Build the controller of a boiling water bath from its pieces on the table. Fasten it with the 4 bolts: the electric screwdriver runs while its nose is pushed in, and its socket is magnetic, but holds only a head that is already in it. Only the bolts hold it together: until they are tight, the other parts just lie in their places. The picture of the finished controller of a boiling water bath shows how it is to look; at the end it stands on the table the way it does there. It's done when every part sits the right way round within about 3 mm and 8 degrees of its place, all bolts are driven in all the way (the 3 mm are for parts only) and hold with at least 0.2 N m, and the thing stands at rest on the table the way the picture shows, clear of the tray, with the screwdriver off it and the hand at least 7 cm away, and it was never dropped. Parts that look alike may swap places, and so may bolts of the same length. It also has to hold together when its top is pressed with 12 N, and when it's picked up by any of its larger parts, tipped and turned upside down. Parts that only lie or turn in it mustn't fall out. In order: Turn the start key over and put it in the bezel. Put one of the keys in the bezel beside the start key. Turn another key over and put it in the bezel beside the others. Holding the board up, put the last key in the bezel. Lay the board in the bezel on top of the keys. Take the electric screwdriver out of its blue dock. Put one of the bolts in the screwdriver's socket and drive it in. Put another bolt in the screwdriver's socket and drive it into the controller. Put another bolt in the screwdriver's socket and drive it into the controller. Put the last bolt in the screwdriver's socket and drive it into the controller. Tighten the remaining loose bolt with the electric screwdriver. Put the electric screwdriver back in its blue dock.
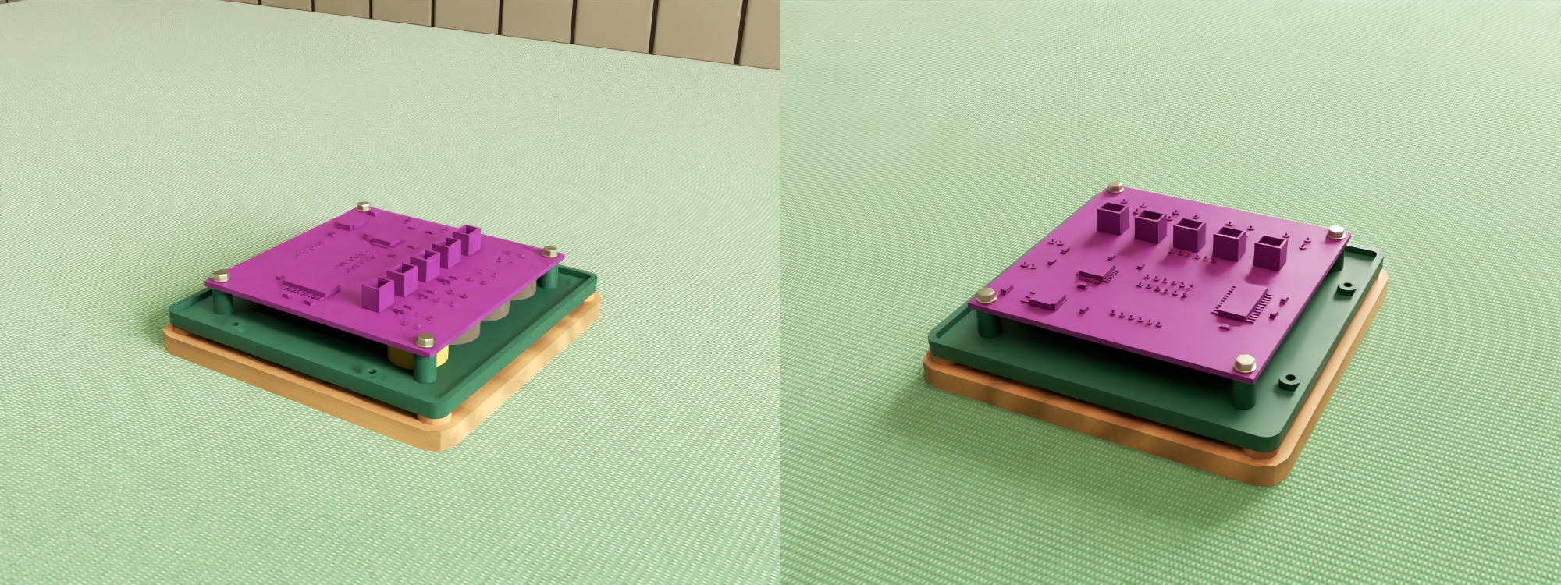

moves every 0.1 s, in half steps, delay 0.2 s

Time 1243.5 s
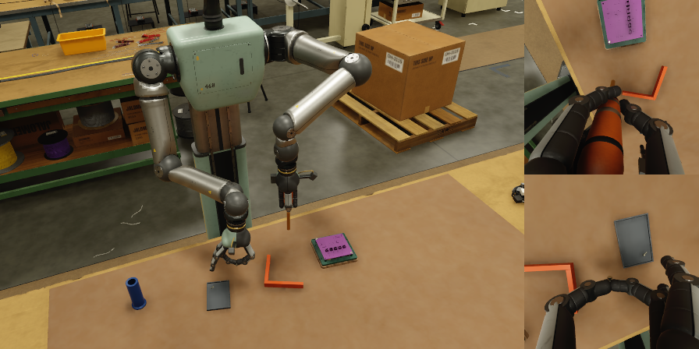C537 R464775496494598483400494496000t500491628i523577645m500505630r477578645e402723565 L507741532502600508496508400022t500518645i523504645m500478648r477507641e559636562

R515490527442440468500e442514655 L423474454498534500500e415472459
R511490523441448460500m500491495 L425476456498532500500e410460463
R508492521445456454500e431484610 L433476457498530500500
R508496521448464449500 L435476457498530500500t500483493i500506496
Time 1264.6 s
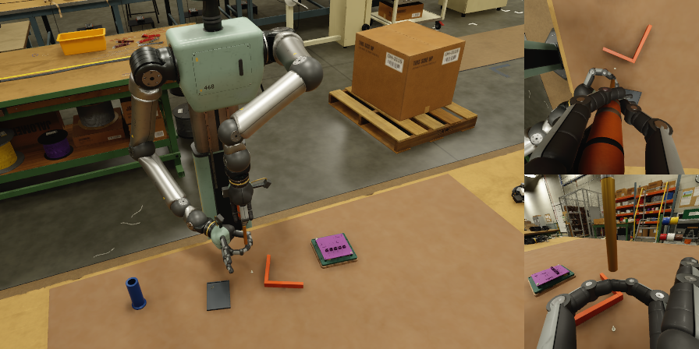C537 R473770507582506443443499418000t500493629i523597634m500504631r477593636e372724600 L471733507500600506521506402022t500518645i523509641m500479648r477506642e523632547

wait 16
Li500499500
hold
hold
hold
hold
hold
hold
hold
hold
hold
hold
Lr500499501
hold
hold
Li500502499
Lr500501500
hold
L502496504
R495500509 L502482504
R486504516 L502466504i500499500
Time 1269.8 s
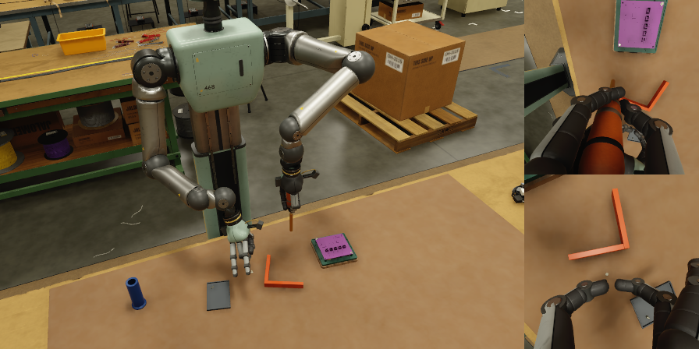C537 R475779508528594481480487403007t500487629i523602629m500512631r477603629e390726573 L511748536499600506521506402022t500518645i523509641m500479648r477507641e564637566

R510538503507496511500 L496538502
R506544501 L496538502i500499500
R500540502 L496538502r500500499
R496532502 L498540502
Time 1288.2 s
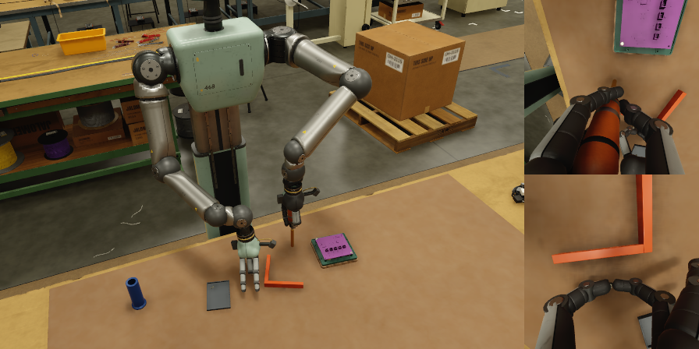C537 R477796507514599492488493401000t500490629i523602629m500508631r477603629e402722562 L512767537498600505520506402022t500518645i523507643m500478648r477507641e562650565

R494504503t500501499i500497503m500496498r500496503
R492500503t500502499i500495504r500494505
R492498503t500502499i500494505r500494505 Lt500480491
R492498503i500494505r500495504
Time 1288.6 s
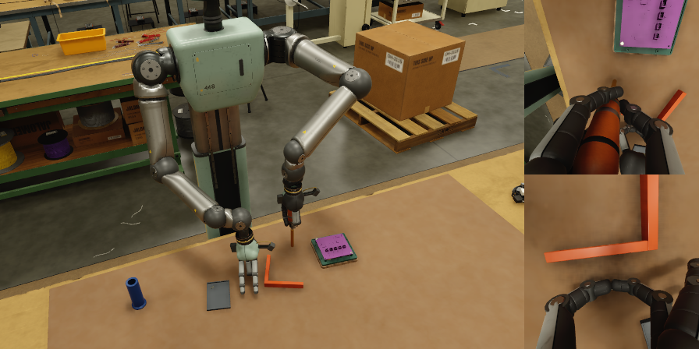C537 R476798508514599492488493401000t500491629i523601630m500506631r477601631e400722562 L511767537498600505521506402022t500518645i523507643m500478648r477507641e562650565

R492498503i500495504r500495504 Li500503498m500529487
R492498503i500495504r500495504
R492498503 Lm500530487
R492494501t500501499i500499501m500498498r500499501 Li500501500
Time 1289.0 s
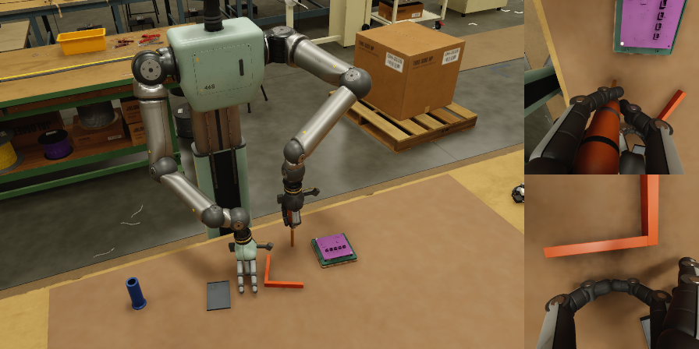C537 R475798508514599492488493401000t500491629i523594636m500506631r477594636e399723562 L511767537498600505520506402022t500518645i523508642m500478648r477507641e562650565

R492488501t500499500i500505496m500501499r500505496 Li500500501m500530486
R490484501t500496500i500509493m500505500r500509493 Li500499501
R486484503t500496500i500509493m500505500r500509492
R488488503
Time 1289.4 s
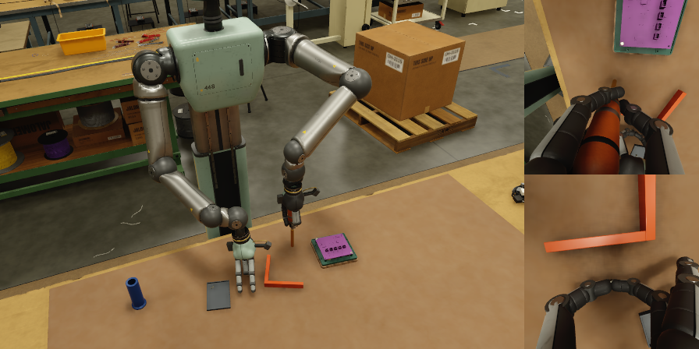C537 R473797508514599492488493401000t500491629i523595635m500507630r477595636e398723563 L511767537498600505521506402022t500518645i523508642m500478648r477508641e562650565

hold
Rt500499500i500501499
Lm500531486
hold
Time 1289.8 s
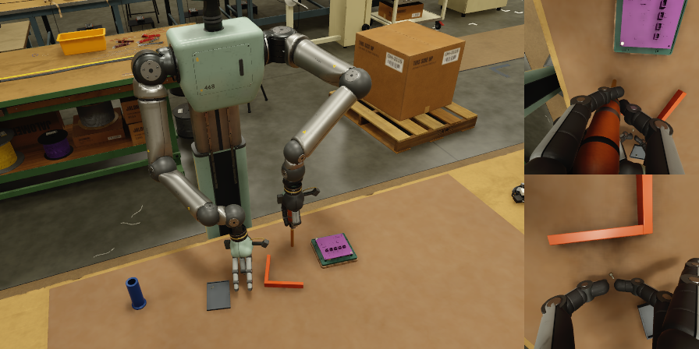C537 R471795508514599492488493401006t500487629i523601630m500511630r477602629e398724565 L511767537498600505521506402022t500518645i523508642m500478648r477508641e562650565

Ri500502498
hold
Li500499500
hold
hold
hold
hold
hold
hold
hold
Lt500480492i500503498m500529487
hold
Li500501499m500530486
Lt500480491i500499501m500531486
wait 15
Li500499501
hold
hold
Lt500481492i500503498m500530487
hold
Lm500530486
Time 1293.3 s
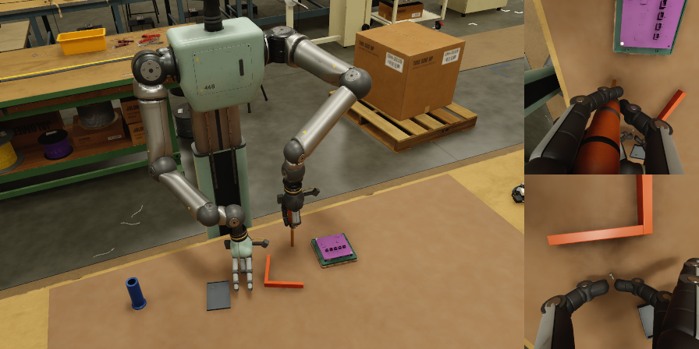C537 R472795508514599492488493401006t500487629i523601631m500511630r477602629e398724565 L511767537498600505521506402022t500518645i523507643m500478648r477508641e562650565

Li500501500m500531486
Li500499500
hold
hold
hold
Li500500501
hold
hold
hold
hold
Li500499500
hold
hold
hold
Li500503498m500530486
hold
hold
Li500501500m500531486
Li500500501
Li500499501
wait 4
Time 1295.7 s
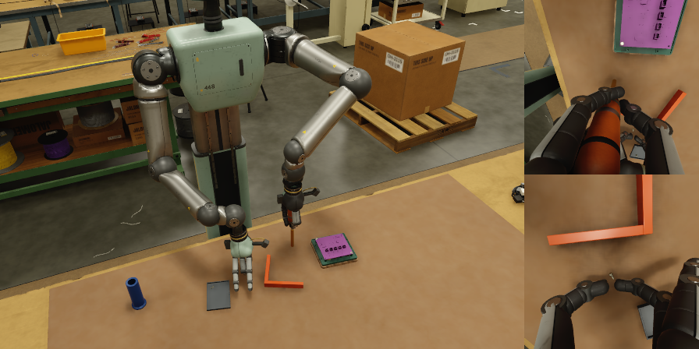C537 R472795508514599492488493401006t500487629i523601631m500511630r477602629e398724565 L511767537498600505521506402022t500518645i523508642m500478648r477508641e562650565

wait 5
Li500499500
R498498502500498500500
R498502500500490500500
R498506498500482500500e497492476
R498508498500480500500
R498508498500480500500 Li500499501
R500508500500482500500 Li500502498m500530486
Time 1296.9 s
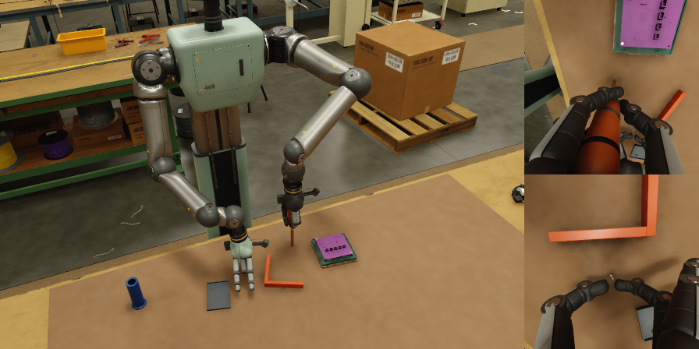C537 R471796508515599493495493400006t500487629i523601631m500511630r477602629e397723563 L511767537498600505521506402022t500518645i523507642m500478648r477508641e562650565

R500508500500486500500
R500508500 Li500503498
R498510500 Li500501500m500531486
Li500500501
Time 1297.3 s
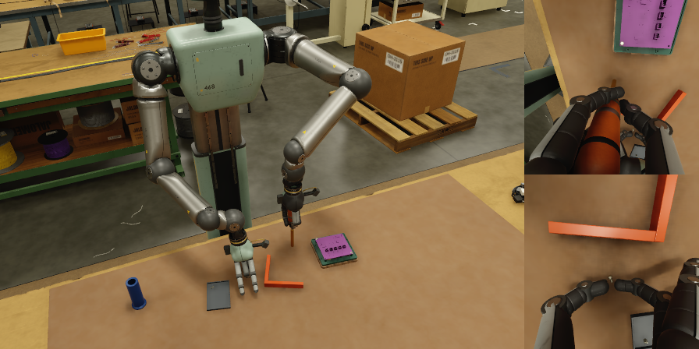C537 R472798507515599495508493401006t500487629i523601631m500511630r477602629e397722560 L511767537498600505520506402022t500518645i523508641m500478648r477508641e562650565

R496504502 Li500499501
R496504502
R496504502
R498502500
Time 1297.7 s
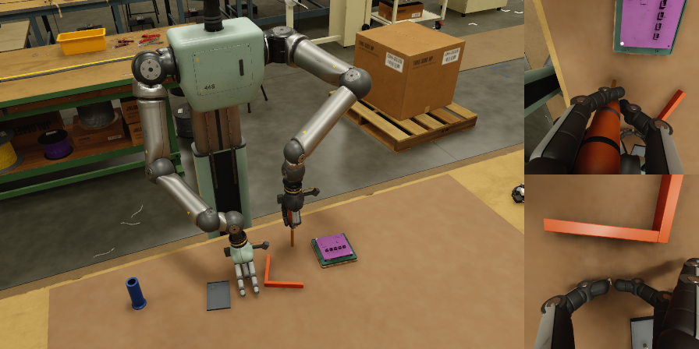C537 R471800507515599495509493401006t500487629i523601631m500511630r477602629e397721559 L511767537498600505520506402022t500518645i523508642m500478648r477508641e562650565

R496504500
R500498502t500499501
hold
Li500499501
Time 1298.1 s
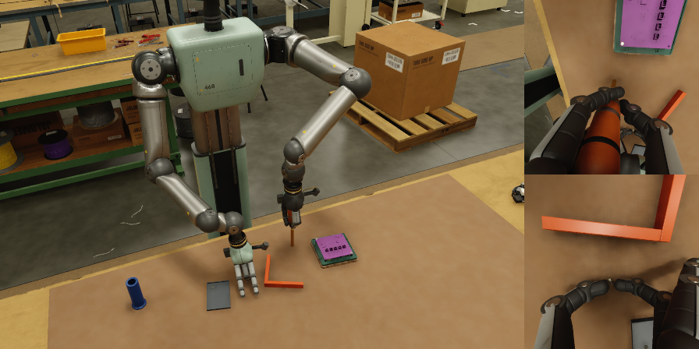C537 R471800507516599495509493401006t500487628i523601631m500511630r477602629e396721559 L512767537498600505521506402022t500518645i523508642m500478648r477508641e562650565

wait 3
R498500500
hold
Rt500500501
hold
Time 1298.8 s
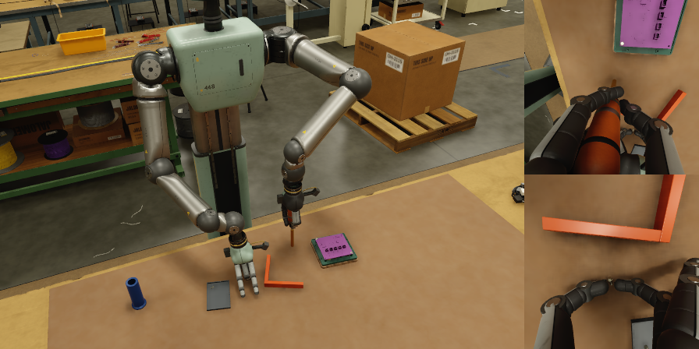C537 R471800507515599495509493401007t500487629i523601631m500511630r477602629e396721559 L511767537498600505520506402022t500518645i523507643m500478648r477508641e562650565

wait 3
Rt500499501 Li500499500
R498504500
R498506500t500502500i500502498m500498500
Rt500504500m500495500 Lt500482493i500503498m500530486
Rt500504501
Rm500495500
Rt500503501 Lt500481492
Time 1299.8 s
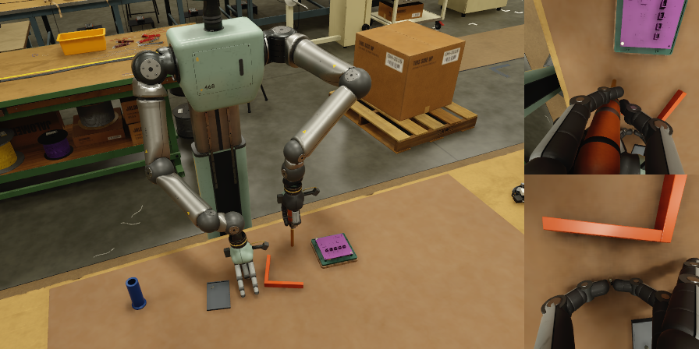C537 R471800507515599495509493401002t500489628i523600631m500508630r477602629e397721559 L511767537498600505521505402022t500518645i523508642m500478648r477508641e562650565

Rt500503501 Li500500501m500530486
Rt500503501 Li500499501
Rt500499500i500502498m500498499
Rt500500499i500499500m500497498r500498502
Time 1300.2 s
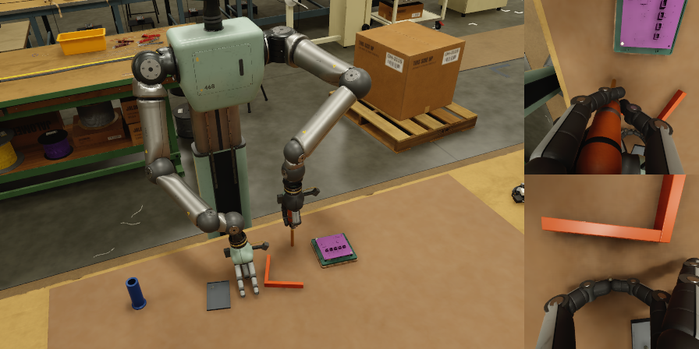C537 R471800507515599495509493401000t500491628i523600631m500506631r477602629e397721559 L511767537498600505520506402022t500518645i523509642m500479648r477508641e562650565

Ri500498502m500496498r500497503
R498502502t500502500m500495498r500497503
R498496502t500505498i500498501m500491495r500494505
R498490502t500507497i500496503m500489493r500494505
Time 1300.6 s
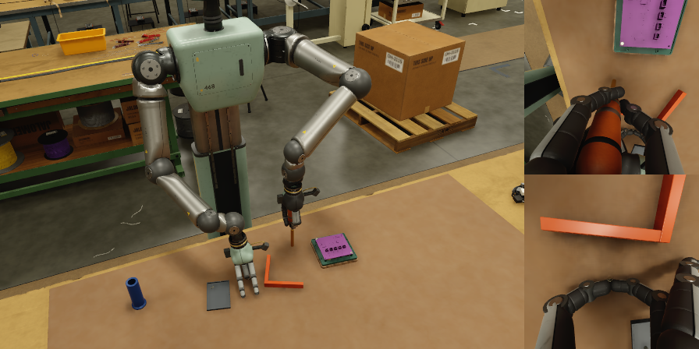C537 R471801507515599495509493401000t500490627i523597634m500505630r477600631e397721559 L511767537498600505520506402022t500518645i523508642m500479648r477508641e562650565

R498482502i500495504r500494505
R498476502i500497502r500493505
R498474502i500498501r500493504
R498478502500498500500r500493504 Li500499500
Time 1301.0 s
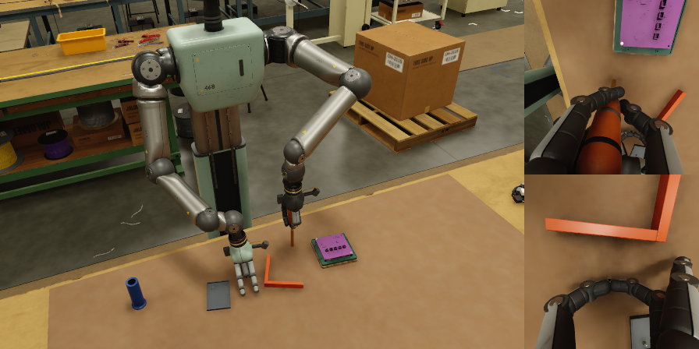C537 R471798507515599495509493401000t500491628i523591639m500505630r477594636e397722559 L511767537498600505520506402022t500518645i523508642m500479648r477508641e562650565

R498486502i500497502r500493504
Ri500495503r500493504
Rr500493504 Li500502499m500530487
R500498500r500494503
